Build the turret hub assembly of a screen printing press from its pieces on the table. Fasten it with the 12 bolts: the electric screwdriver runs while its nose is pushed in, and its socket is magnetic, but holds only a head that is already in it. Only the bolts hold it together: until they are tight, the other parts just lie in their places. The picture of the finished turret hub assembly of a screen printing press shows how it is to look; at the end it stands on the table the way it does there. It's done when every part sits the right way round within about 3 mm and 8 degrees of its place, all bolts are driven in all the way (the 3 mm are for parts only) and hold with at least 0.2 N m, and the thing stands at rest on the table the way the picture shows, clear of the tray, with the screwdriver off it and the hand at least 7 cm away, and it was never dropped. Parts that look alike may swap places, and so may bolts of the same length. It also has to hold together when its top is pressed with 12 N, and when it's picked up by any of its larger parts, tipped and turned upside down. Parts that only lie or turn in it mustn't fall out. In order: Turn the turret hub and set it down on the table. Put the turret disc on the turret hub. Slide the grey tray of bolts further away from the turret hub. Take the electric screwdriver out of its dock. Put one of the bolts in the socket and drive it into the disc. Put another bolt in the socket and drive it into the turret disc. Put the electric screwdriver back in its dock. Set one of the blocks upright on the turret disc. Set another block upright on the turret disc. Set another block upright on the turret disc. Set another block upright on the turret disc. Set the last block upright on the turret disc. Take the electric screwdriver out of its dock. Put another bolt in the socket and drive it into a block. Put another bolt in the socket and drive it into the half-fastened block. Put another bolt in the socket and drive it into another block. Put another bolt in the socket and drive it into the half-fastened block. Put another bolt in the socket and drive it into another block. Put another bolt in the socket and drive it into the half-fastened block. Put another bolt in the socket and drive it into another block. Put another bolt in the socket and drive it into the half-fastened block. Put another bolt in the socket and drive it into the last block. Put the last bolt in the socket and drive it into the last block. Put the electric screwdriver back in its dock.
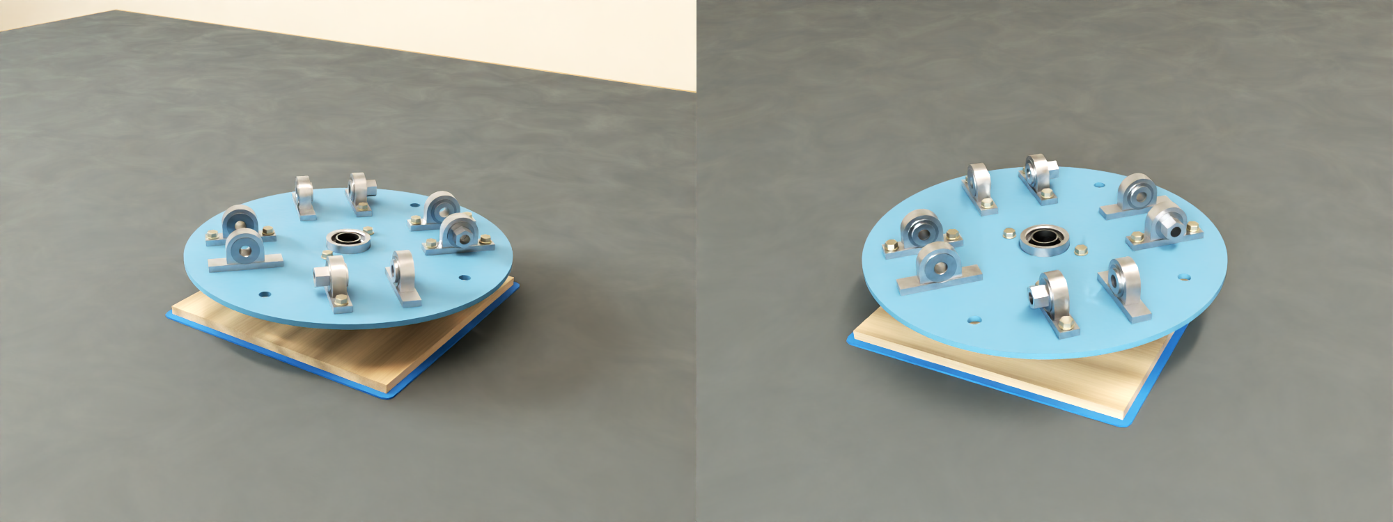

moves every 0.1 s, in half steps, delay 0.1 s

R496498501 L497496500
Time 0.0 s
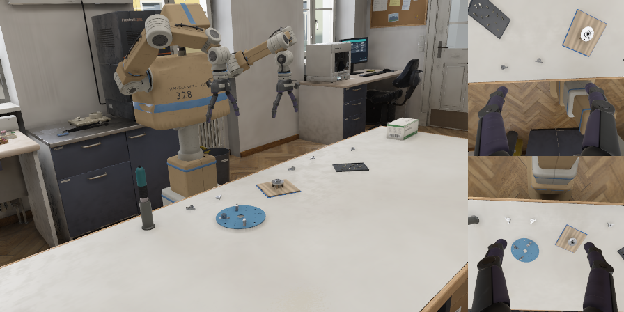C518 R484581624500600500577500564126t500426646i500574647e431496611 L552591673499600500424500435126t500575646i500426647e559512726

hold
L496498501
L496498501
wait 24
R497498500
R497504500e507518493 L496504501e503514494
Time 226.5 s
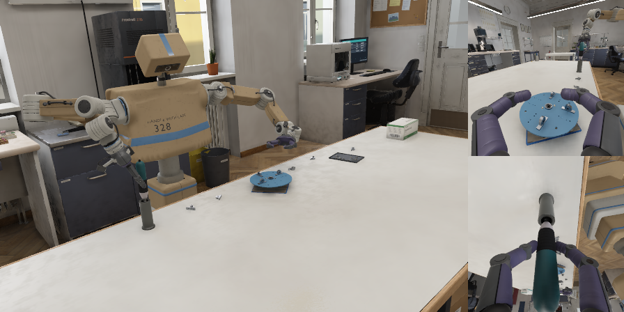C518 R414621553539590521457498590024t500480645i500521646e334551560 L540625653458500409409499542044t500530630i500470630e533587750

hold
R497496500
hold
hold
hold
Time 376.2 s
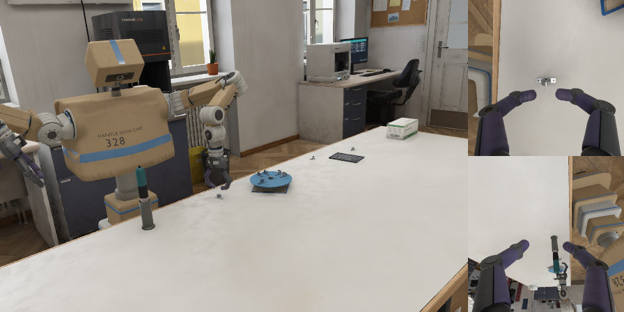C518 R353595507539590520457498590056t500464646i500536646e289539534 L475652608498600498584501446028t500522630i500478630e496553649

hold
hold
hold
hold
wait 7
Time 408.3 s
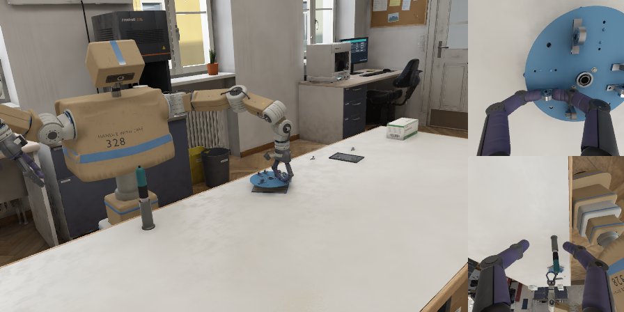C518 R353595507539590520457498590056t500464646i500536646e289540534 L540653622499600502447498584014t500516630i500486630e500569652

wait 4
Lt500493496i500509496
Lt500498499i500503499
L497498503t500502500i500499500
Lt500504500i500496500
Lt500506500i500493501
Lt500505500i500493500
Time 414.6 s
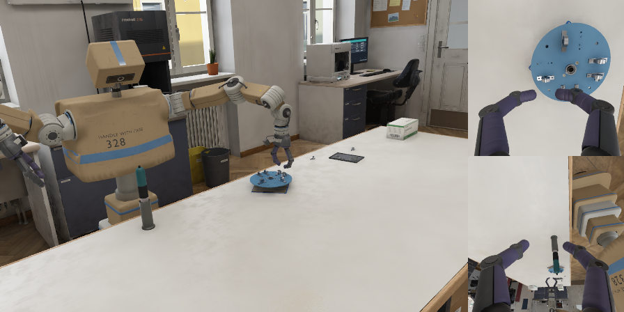C518 R354595507539590520457498590056t500464646i500536646e289540534 L540638622499600502447498585027t500522630i500478631e499559652

B500505500
B500511500
B500518500
B500525500
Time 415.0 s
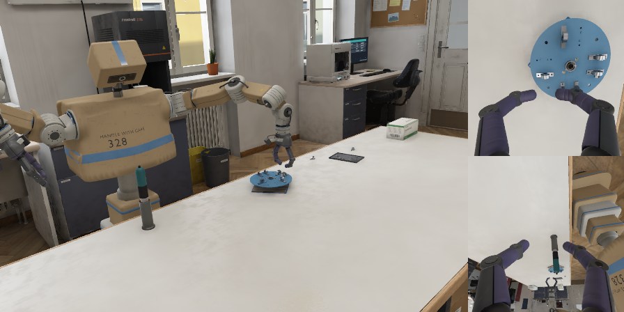C518 R357595510539590521457498590056t500464646i500536646e293540537 L544637625499600502447498585027t500522630i500478631e502559655

B499531500
B499537500
B500543500
B500549500
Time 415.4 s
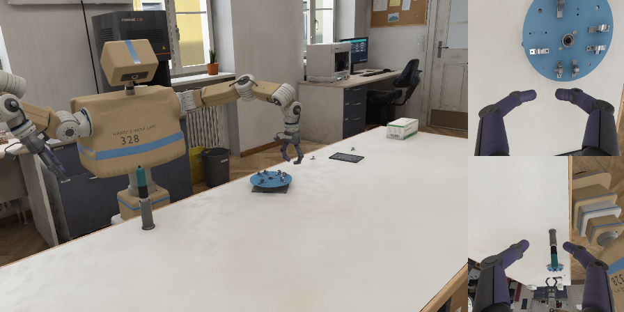C518 R368595520539590520457498590056t500464646i500536646e304540547 L555637635499600502447498585027t500522630i500478631e514559665

B499554500
B499559500
B499562500
B499566500
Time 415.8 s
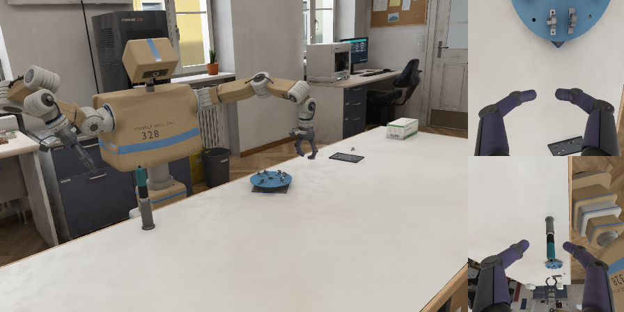C518 R385595534539590520457498590056t500464646i500536646e318540559 L572638649499600502447498585027t500522630i500478631e528559677

B499568500
B499571500
B499571501
B499574501
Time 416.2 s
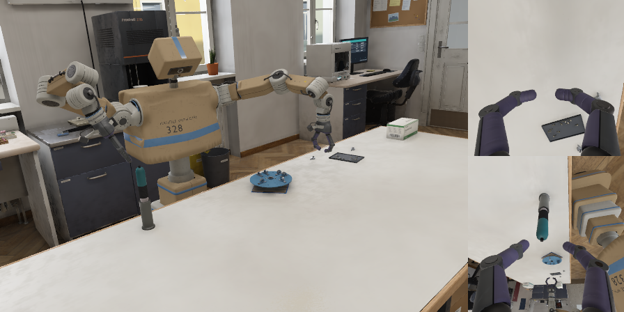C518 R407595554539590520457498590056t500464646i500536646e340540578 L594638668499600502447498585027t500522630i500478631e550559696

B499574500
B499572500
B499571500
B499570500
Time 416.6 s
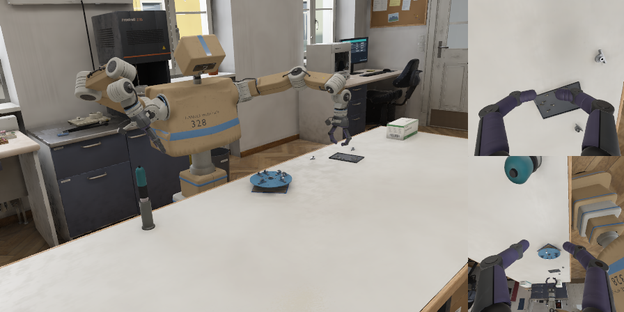C518 R432594575539590520457498590056t500464646i500536646e364540598 L619638689499600502447498584027t500522630i500478631e574559717

B499567500
B499566500
B499561500
B500557500
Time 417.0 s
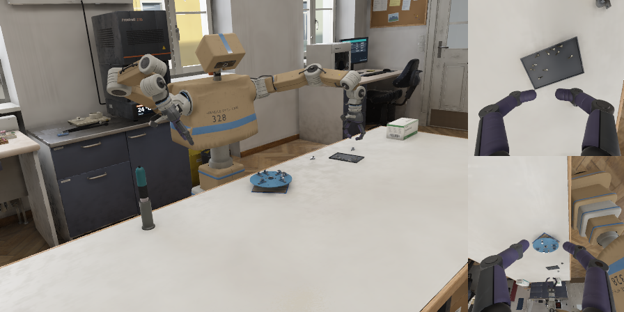C518 R454594594539590520457498590056t500464646i500536646e387540618 L641638708499600502447498585027t500522630i500478631e596559736

B500553500
B499547500
B499543500
B500537500
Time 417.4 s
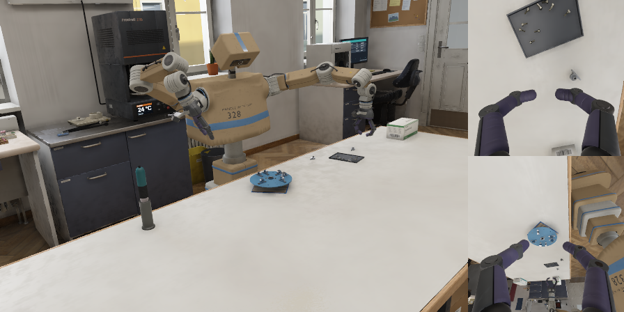C518 R471594608539590520457498590056t500464646i500536646e405540633 L658638723499600502447498585027t500522630i500478631e614559751

B500530500
B499523500
B499518500
B500511500
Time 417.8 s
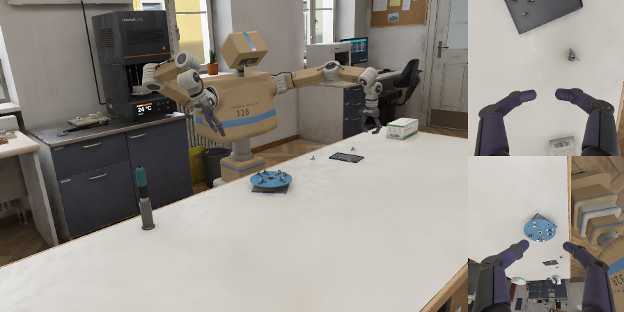C518 R480594616539590520457498590056t500464646i500536646e415540642 L667638731499600502447498585027t500522630i500478631e624559760

hold
hold
hold
hold
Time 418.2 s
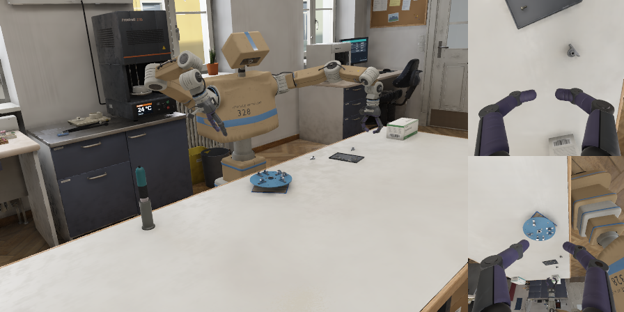C518 R481595617539590520457498590056t500464646i500536646e417540644 L668638732499600502447498584027t500522630i500478631e626559762

hold
hold
hold
hold
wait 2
